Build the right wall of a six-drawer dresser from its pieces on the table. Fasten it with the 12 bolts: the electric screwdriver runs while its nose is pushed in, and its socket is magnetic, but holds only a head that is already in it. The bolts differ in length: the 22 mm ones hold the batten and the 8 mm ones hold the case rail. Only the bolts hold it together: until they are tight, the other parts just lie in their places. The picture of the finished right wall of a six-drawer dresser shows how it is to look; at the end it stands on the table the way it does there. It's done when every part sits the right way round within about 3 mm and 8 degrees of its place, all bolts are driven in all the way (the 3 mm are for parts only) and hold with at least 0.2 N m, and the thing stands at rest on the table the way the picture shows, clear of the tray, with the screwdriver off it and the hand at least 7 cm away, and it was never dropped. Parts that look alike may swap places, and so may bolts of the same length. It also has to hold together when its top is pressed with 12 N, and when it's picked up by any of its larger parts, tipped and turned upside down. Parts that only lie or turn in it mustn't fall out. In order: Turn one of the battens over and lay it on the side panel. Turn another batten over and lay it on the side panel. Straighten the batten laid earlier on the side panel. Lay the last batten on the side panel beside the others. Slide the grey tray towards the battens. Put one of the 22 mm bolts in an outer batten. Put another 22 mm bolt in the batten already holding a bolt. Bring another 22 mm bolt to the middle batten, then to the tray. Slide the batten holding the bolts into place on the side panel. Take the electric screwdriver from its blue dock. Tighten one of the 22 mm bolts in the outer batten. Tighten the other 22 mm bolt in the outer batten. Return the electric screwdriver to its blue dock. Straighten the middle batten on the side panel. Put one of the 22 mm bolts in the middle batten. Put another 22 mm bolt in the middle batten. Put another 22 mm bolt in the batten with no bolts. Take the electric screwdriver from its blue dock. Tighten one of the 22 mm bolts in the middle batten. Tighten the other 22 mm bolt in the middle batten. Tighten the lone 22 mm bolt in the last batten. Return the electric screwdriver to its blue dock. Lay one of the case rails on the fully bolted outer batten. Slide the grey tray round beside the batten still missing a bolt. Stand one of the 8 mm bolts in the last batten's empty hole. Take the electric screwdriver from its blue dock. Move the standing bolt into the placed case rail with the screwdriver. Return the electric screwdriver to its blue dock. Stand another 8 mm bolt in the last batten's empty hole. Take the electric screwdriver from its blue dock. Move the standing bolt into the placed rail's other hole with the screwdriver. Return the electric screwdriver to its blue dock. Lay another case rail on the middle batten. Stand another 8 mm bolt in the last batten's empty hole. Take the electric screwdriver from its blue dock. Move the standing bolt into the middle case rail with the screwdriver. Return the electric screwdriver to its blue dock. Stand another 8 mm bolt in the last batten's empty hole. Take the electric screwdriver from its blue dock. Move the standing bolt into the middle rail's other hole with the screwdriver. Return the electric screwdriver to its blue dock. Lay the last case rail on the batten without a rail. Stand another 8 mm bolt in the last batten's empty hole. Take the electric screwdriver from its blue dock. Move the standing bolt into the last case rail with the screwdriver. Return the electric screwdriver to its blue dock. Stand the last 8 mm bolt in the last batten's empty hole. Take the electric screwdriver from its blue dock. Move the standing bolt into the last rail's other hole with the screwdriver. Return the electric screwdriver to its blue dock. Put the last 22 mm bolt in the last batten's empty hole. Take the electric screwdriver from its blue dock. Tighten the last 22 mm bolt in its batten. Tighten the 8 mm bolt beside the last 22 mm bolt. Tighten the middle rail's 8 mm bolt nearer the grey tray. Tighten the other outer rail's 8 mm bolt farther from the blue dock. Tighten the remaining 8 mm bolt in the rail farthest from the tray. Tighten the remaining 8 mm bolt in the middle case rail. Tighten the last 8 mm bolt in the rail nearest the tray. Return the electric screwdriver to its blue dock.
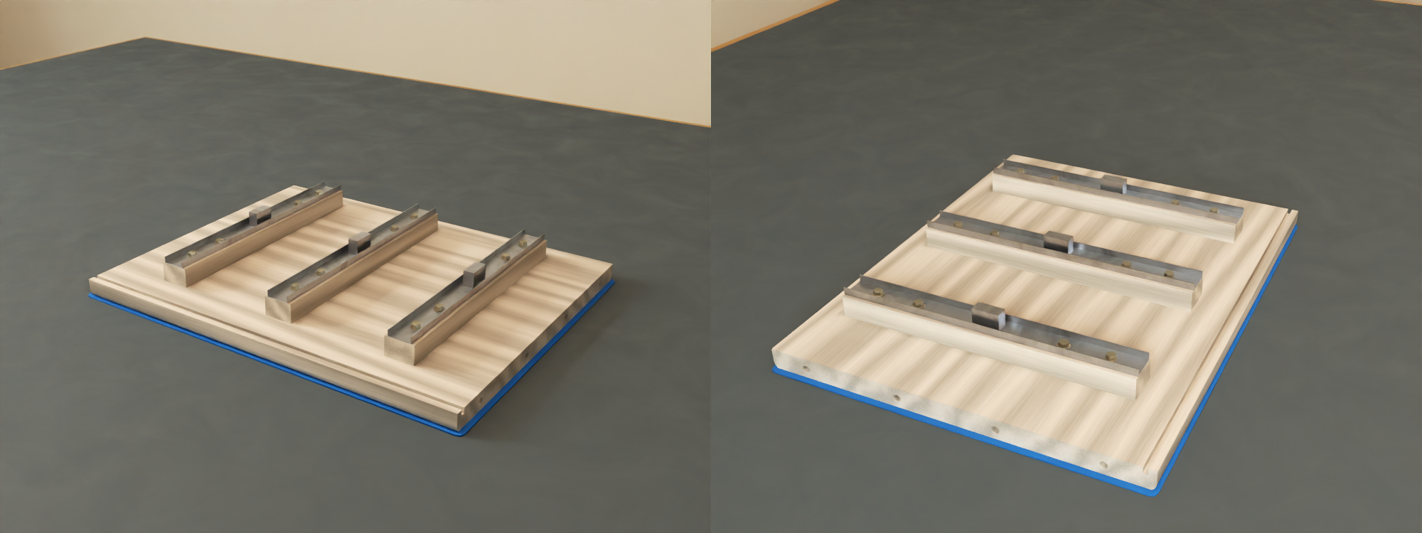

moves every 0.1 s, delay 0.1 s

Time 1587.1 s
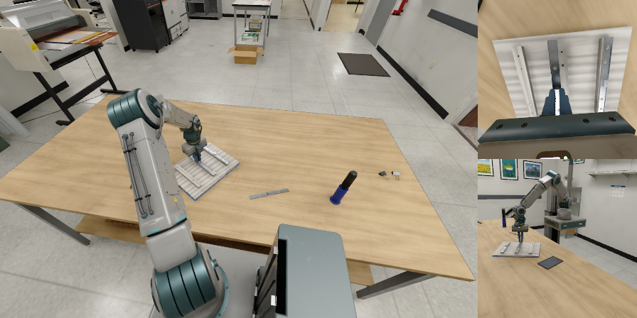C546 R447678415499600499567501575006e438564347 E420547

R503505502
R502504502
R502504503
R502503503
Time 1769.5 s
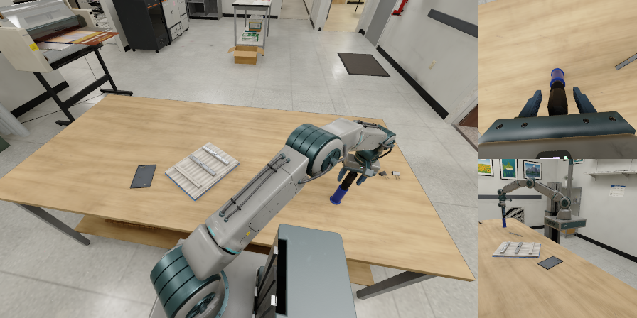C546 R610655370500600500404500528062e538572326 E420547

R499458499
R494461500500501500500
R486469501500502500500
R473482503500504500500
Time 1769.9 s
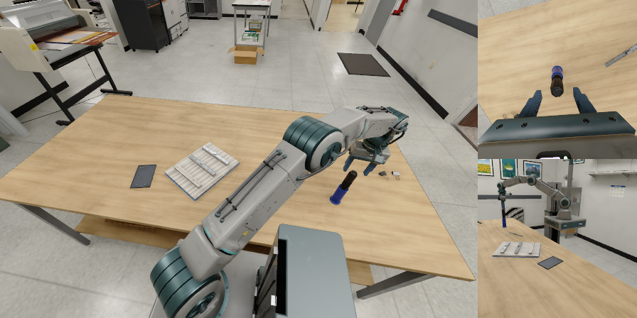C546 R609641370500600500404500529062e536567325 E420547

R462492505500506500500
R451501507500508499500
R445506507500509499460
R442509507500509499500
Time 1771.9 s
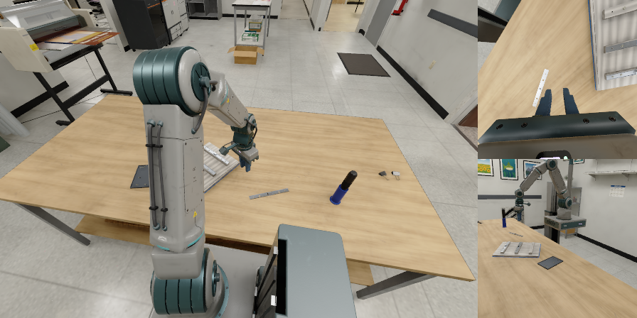C546 R500655384507600499439505579022e470535326 E420547

R445509507501509499500
R445508507501509500500
R444507508501509500500
R444508509501509499500
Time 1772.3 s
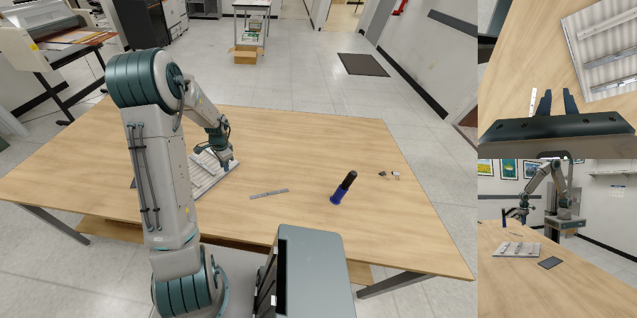C546 R477658386508600499449505586022e459536327 E420547

R443509508501509499500
R443510509501508499500
R445510509500508499500
R444510509501509499500
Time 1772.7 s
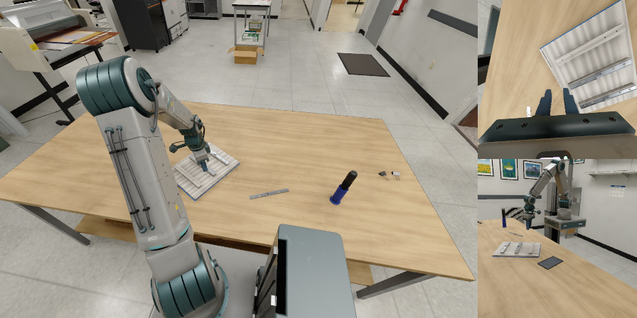C546 R454662390510599499460505591022e444541328 E420547

R443509508501509500500
R443509506501509500500
R445510506501509499500
R445510507501509499500
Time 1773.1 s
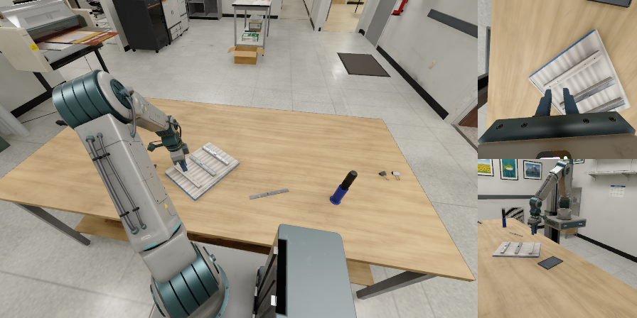C546 R432666392511599498472505596022e430548328 E420547

R446510508501508499500e472521502
R446510508501508499500
R446511508502509499500
R445510507502509500500
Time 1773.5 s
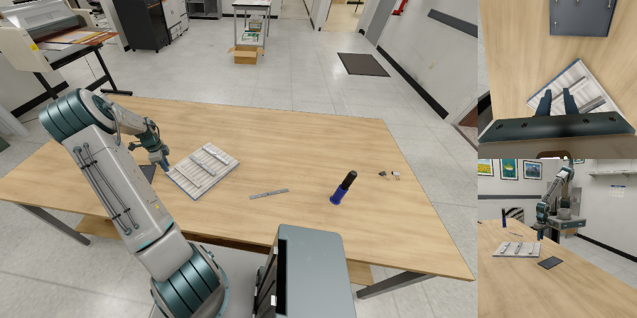C546 R412670395513599498483504598022e421555329 E420547

R446509506501509500500
R447509507501508499500
R446510507501508499500
R447510507502508499500
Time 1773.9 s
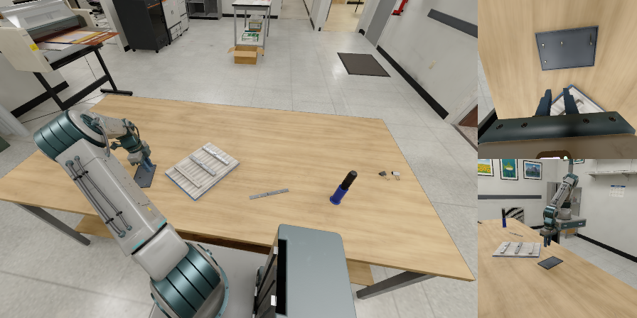C546 R388674398514599498496502600022e408571329 E420547

R450511507502508500500
R460516506501507500500
R472521505501505500500
R486525503
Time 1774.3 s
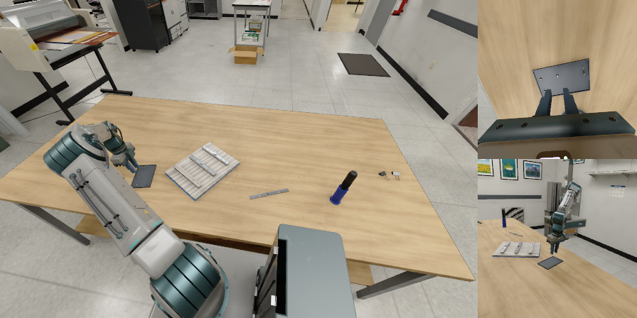C546 R372679400515599498506501600022e402582330 E420547

R494526501
R498521500
R499514500
R500506500
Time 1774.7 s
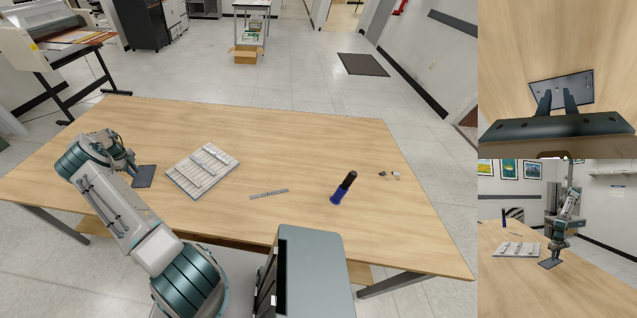C546 R369689400515599499507500600022e400592332 E420547

R500502500
R500500500
hold
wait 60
R500500500500500500487
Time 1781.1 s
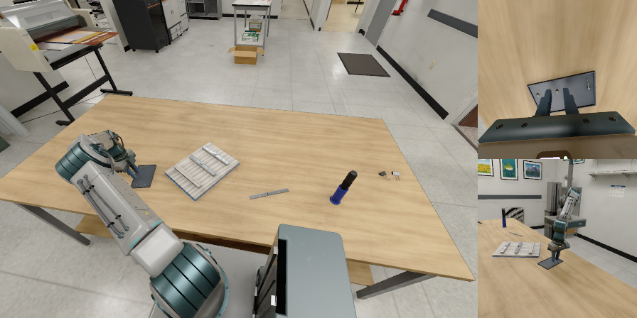C546 R369689400515599499507500600022e400593332 E420547

R500502500
R500503499
R500504499
R499504499
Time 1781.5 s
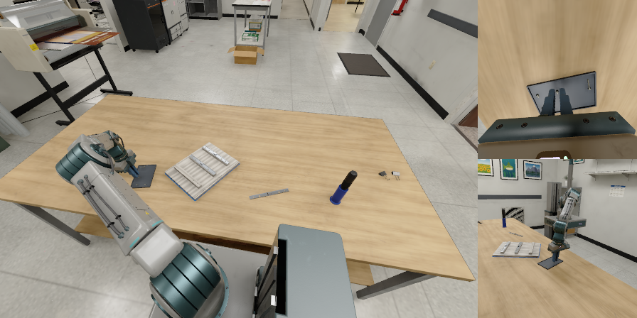C546 R369690400515599499507500600008e400593332 E420547

R499505500499500500500
R500505500
R500504500
R500504499
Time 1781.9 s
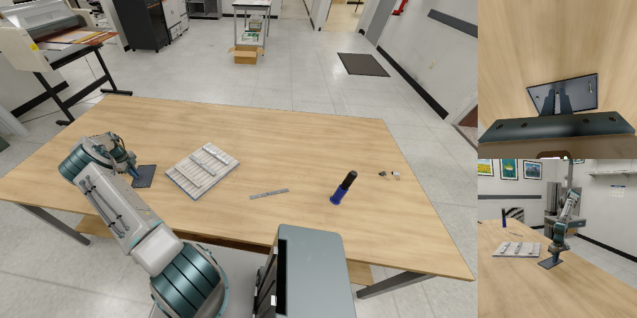C546 R369692400515599498507501600008e400595333 E420547

R500504500
R500504500
R500503500
R500502500
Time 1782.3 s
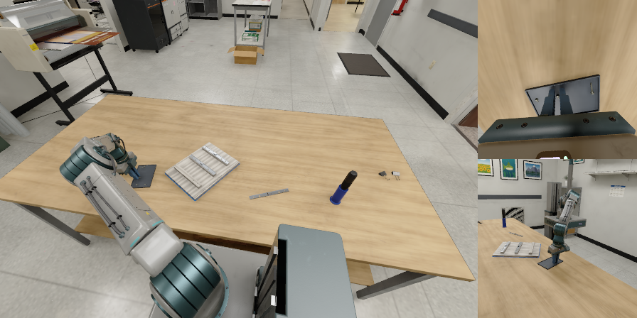C546 R369694400515599498507501600008e400596333 E420547

R500502500
hold
R500502499
R500500500
hold
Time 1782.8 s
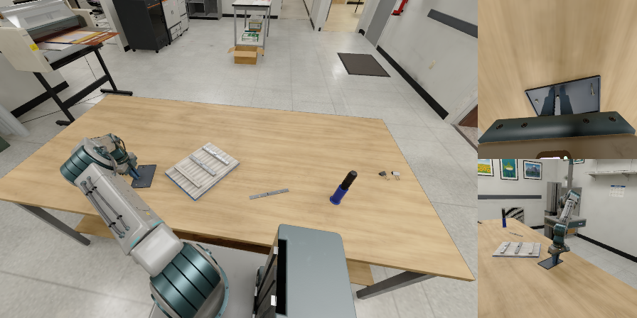C546 R369694400515599498507501600008e400596333 E420547

R500500500
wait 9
R500500500500500500491
hold
hold
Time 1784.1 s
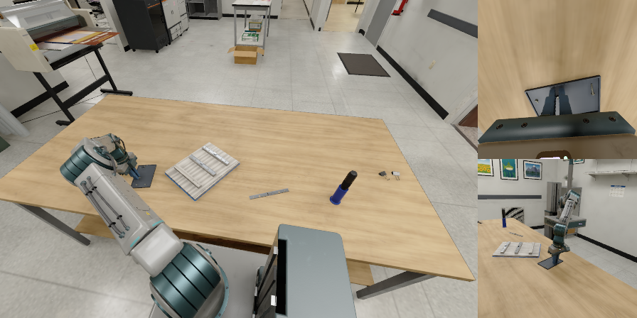C546 R369694400515599498507501600006e400596333 E420547

hold
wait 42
R500498499
R500496500
R500491500
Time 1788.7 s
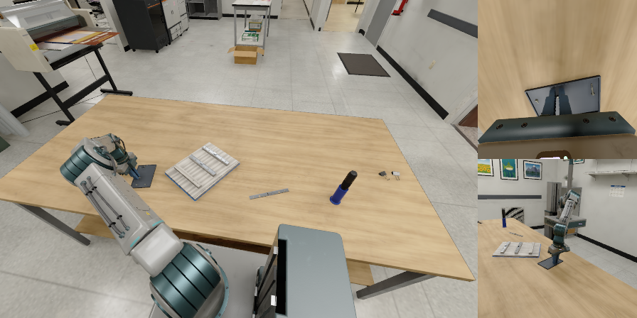C546 R369694400515599498507501600006e400596333 E420547

R501485500501500501500
R502482500503502502500
R504482500508506505500
R508485501513511509500
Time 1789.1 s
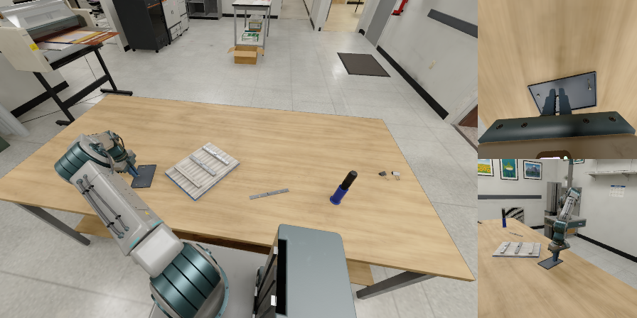C546 R369688400513599501509498600006e400588330 E420547

R513488501519516513500
R516491501522520516500
R518492501523523518500
R521492502523525520500
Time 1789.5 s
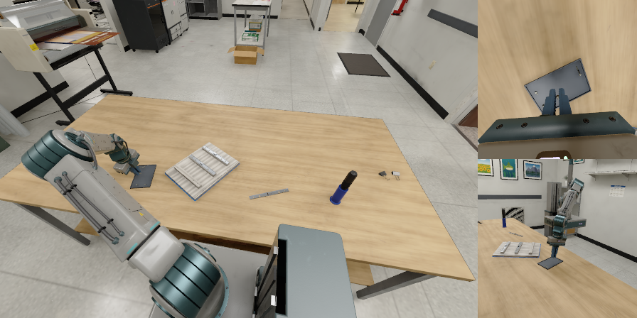C546 R374684400499598521530480593006e400574322 E420547

R523493501522526521500
R525494501520527521500
R527493502518528521500e535480523
R528492502516528521500
